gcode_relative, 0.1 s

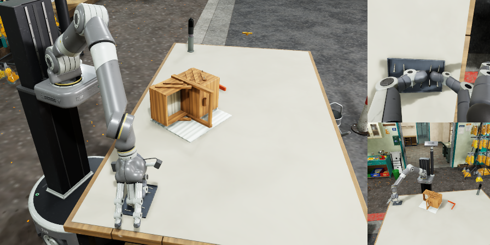R 666 -318 30, 22 -5 -97, 30 -95 12, 5, tips 0 -16 158, 30 123 159, 0 13 160, -30 124 157. Base. Camera 1168 -934 855, -40 73 -55, 88 48 0

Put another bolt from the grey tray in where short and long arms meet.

G91 G1 X-0.6 Y-2.3 Z-2.6 A-0.1 B-0.3 C-0.6 S5.2
